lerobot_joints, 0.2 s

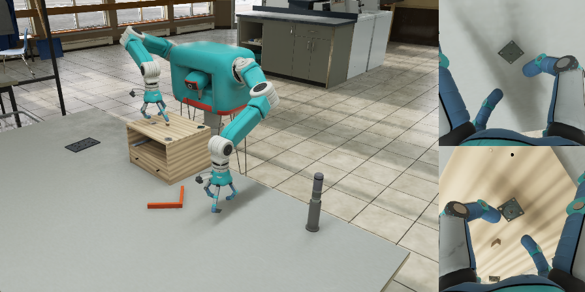R joints 116 16 -99 77 -60 70 77, 425 60 985, 0 0 -100, -100 2 0, 39, tips 0 -26 111, 95 0 110, 0 26 111, -96 0 109. L joints 65 70 -86 61 -77 66 -60, 502 548 811, 0 -1 -100, 49 -87 0, 39, tips 0 26 111, 96 0 108, 0 -26 112, -96 0 108. Torso joints 432. Base. Camera 1349 1373 1588, -64 -63 -43, -70 71 0
{"right_j1.pos": 115.7, "right_j2.pos": 16.0, "right_j3.pos": -98.9, "right_j4.pos": 77.4, "right_j5.pos": -60.0, "right_j6.pos": 69.9, "right_j7.pos": 76.7, "right_grip.pos": 31, "right_thumb_x.pos": 0.0, "right_thumb_y.pos": -26.4, "right_thumb_z.pos": 110.9, "right_index_x.pos": 94.9, "right_index_y.pos": 0.0, "right_index_z.pos": 109.8, "right_middle_x.pos": 0.0, "right_middle_y.pos": 26.3, "right_middle_z.pos": 111.3, "right_ring_x.pos": -96.2, "right_ring_y.pos": 0.0, "right_ring_z.pos": 108.6, "left_j1.pos": 65.0, "left_j2.pos": 70.0, "left_j3.pos": -86.3, "left_j4.pos": 60.6, "left_j5.pos": -76.6, "left_j6.pos": 65.6, "left_j7.pos": -59.8, "left_grip.pos": 31, "left_thumb_x.pos": 0.0, "left_thumb_y.pos": 26.1, "left_thumb_z.pos": 111.4, "left_index_x.pos": 95.9, "left_index_y.pos": 0.0, "left_index_z.pos": 108.4, "left_middle_x.pos": 0.0, "left_middle_y.pos": -26.2, "left_middle_z.pos": 111.6, "left_ring_x.pos": -96.5, "left_ring_y.pos": 0.0, "left_ring_z.pos": 108.3, "t1.pos": 432.1, "forward.pos": 0.0, "left.pos": 0.0, "turn_left.pos": 0.0}

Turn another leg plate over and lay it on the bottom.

{"right_j1.pos": 117.5, "right_j2.pos": 15.3, "right_j3.pos": -101.9, "right_j4.pos": 76.8, "right_j5.pos": -57.0, "right_j6.pos": 67.8, "right_j7.pos": 85.4, "right_grip.pos": 31, "right_thumb_x.pos": 0.0, "right_thumb_y.pos": -26.0, "right_thumb_z.pos": 111.0, "right_index_x.pos": 96.3, "right_index_y.pos": 0.0, "right_index_z.pos": 108.4, "right_middle_x.pos": 0.0, "right_middle_y.pos": 26.4, "right_middle_z.pos": 111.2, "right_ring_x.pos": -96.5, "right_ring_y.pos": 0.0, "right_ring_z.pos": 108.7, "left_j1.pos": 65.4, "left_j2.pos": 70.6, "left_j3.pos": -86.2, "left_j4.pos": 61.2, "left_j5.pos": -76.6, "left_j6.pos": 65.9, "left_j7.pos": -59.5, "left_grip.pos": 30, "left_thumb_x.pos": 0.0, "left_thumb_y.pos": 26.4, "left_thumb_z.pos": 111.9, "left_index_x.pos": 96.0, "left_index_y.pos": 0.0, "left_index_z.pos": 108.3, "left_middle_x.pos": 0.0, "left_middle_y.pos": -26.7, "left_middle_z.pos": 111.6, "left_ring_x.pos": -96.5, "left_ring_y.pos": 0.0, "left_ring_z.pos": 108.4, "t1.pos": 427.5, "forward.pos": -0.1, "left.pos": 0.0, "turn_left.pos": 0.0}
